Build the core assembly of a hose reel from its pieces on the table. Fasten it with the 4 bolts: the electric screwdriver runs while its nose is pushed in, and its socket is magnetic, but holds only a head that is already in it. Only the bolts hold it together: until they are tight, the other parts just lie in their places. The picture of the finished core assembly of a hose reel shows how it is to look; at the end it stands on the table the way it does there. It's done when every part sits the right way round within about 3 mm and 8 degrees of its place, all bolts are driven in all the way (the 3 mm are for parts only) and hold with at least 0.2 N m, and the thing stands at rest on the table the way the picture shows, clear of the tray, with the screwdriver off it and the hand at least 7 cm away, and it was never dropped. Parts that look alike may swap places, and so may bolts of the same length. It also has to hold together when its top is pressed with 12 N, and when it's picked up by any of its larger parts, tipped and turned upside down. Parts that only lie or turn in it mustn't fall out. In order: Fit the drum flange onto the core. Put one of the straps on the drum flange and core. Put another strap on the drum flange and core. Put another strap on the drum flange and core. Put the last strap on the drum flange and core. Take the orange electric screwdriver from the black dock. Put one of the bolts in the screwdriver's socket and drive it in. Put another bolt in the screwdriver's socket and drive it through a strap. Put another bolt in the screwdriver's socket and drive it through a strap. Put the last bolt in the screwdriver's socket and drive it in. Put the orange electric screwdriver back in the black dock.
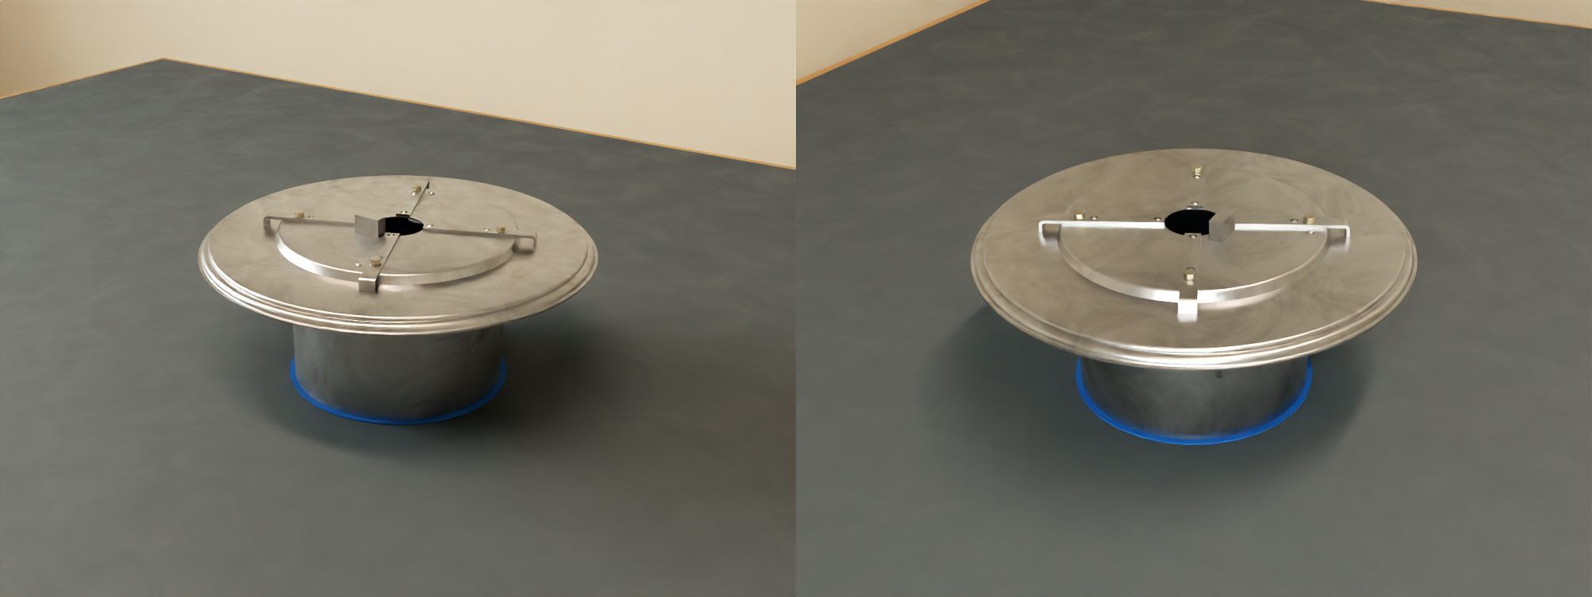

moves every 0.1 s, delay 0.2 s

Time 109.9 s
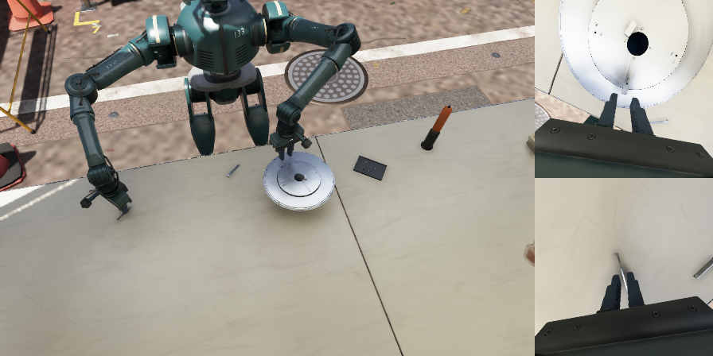C556 R376783409500600500418500558013e353702475 L520756448500600500415500447024e566674502

R502504501
R501504500
R500503500
R500502500
R500502500
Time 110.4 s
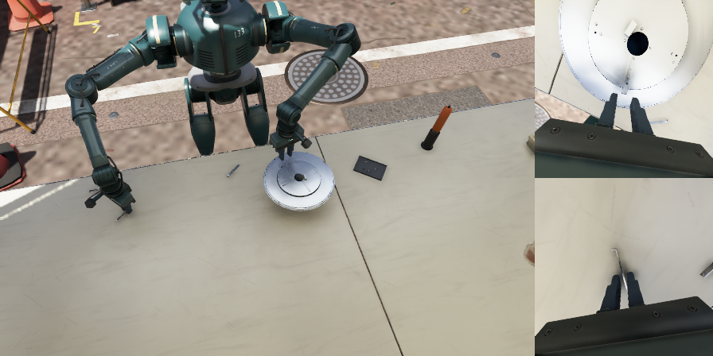C556 R378786410500600500419500558013e353702475 L520756448500600500415500447024e566674502

hold
hold
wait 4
R500501500500500500497
hold
R500501500500500500497
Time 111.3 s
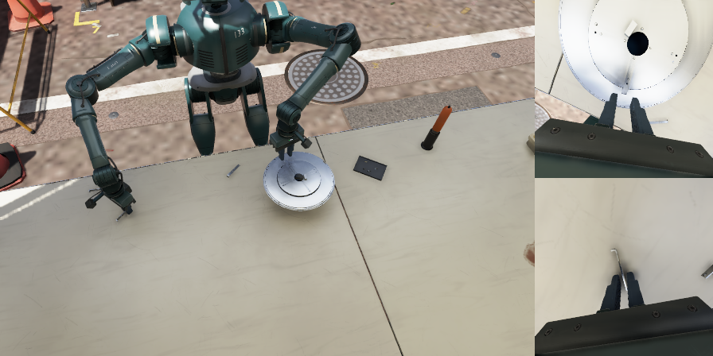C556 R377786410500600500419500558013e353703475 L520756448500600500415500447024e566674502

hold
R500501500500500500497
hold
hold
hold
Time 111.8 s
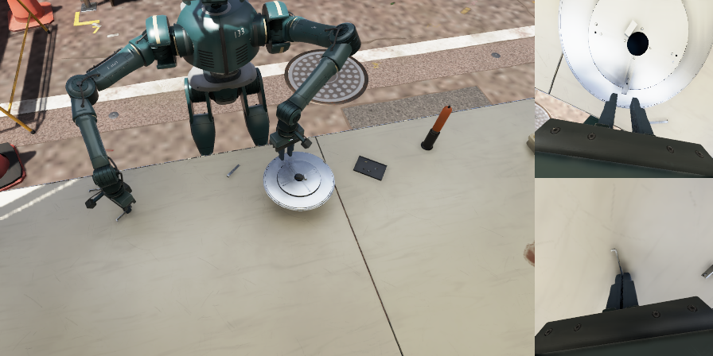C556 R378786410500600500419500558001e353703475 L520756448500600500415500447024e566674502

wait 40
R500498500 L498497500
R500495500 L495493500500500501497
R501489500 L488488501499499504500
R502484501500502500500 L482485501499498507500
R509479503502506499500 L473483501498497510500
R517478506504511497500 L466483500498497513500
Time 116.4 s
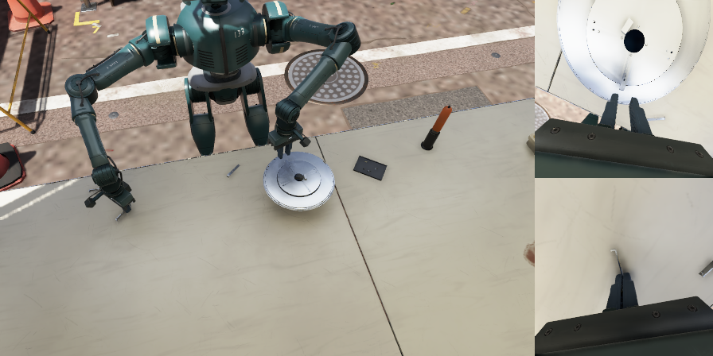C556 R378784410500600500419500558001e352702475 L518753448497600500415497447021e566673502

R528478510508518496500 L461483499498497515500
R535479513511525496500 L460483499498496515500
R542480514513530496500 L459483499497496515500e498500498
R545480516515532496500 L460484500497497516500
R547479517516533497500e515493488 L460483500498497516500
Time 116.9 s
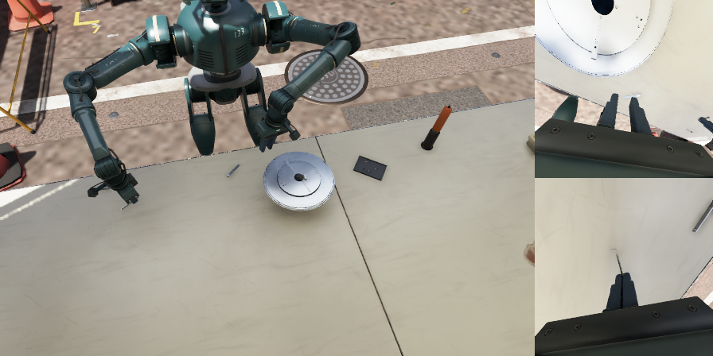C556 R389773414506599510437496577001e353699474 L500744448475597495422477442021e566673502

R549478517518534498500 L459482500499497516500
R549477516519533500500 L459482501499497516500
R550478515520532501500 L459483501498497516500
R549477515520530503500 L462483500498497515500
R547477516522530504500e520494489 L464484500499497514500
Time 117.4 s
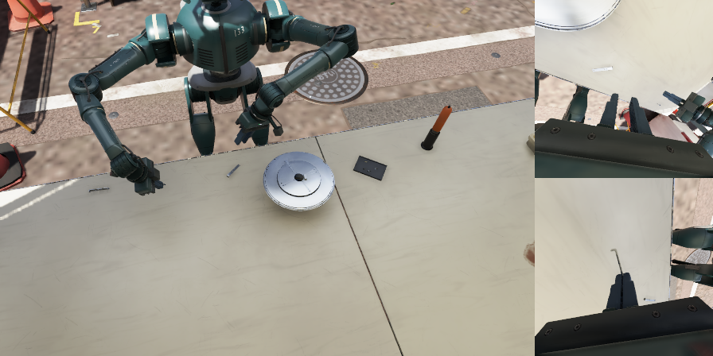C556 R414762423522593530490471595001e361696468 L478734448449586490435454439021e565674500

R547477515523529505500 L469490499499498511500
R548477515524529506500 L474496499499499508500
R548478515524527508500 L482502499500499505500
R547478514525526509500 L487505499
R543479513524523508500 L492506499
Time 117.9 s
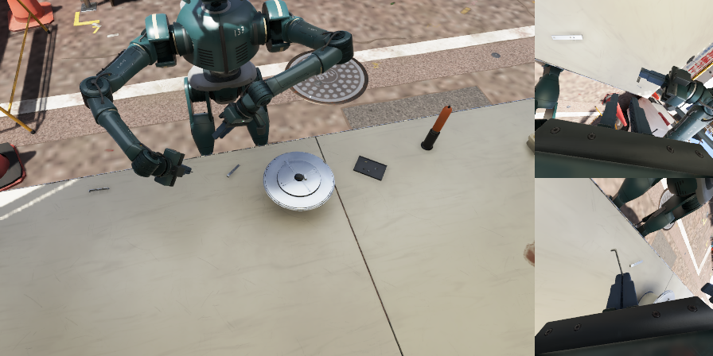C556 R439750430537579549540439568001e372694461 L461728448433572485449440438021e561677496

R536482511521519507500e519496494 L496504499
R526486508516513506500 L498502499
R517490505510508504500
R509495502505504502500
hold
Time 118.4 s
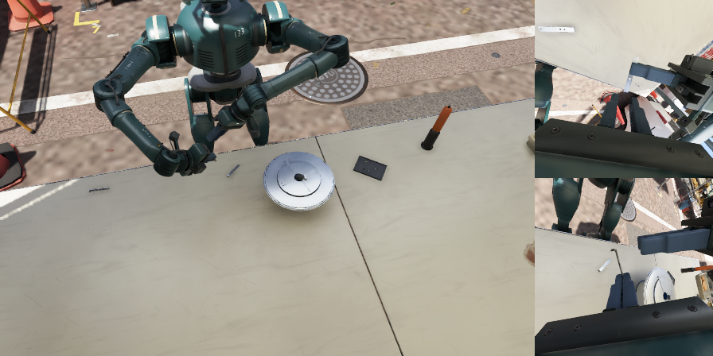C556 R460740437548563561567429521001e383692458 L457730447431571485451439437021e558679494

R500500500
hold
hold
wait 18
L500500500500500500497
hold
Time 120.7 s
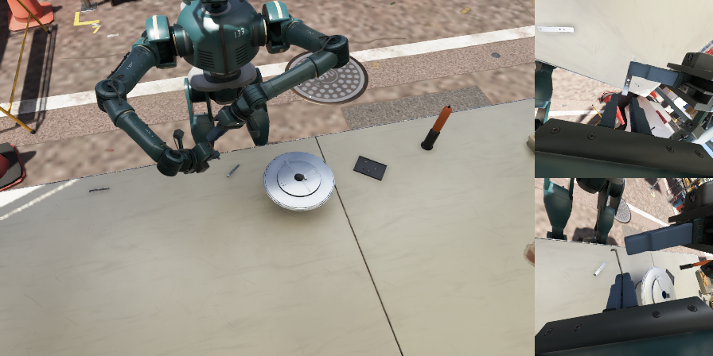C556 R462738437549561562569429515001e385692457 L457730447431571485451439437021e558679494

L499501500
L497503500
L496505499499501500500
L495505499
L495505499499500500503
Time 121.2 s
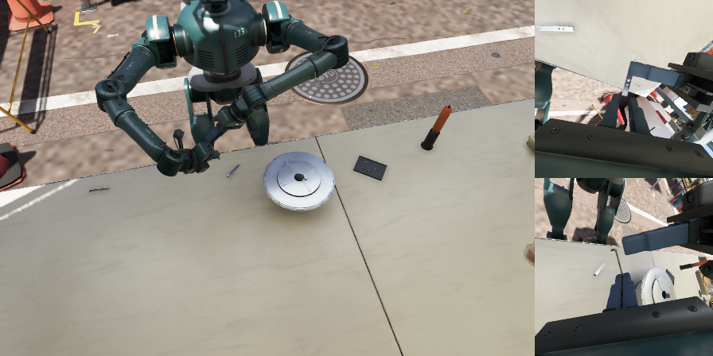C556 R462738437549561562569429515001e385692457 L456731447431571485451439437018e558679493

L496505499500500500500
L496504499
L497503499500500500497
L498502500
L499501500500500500497
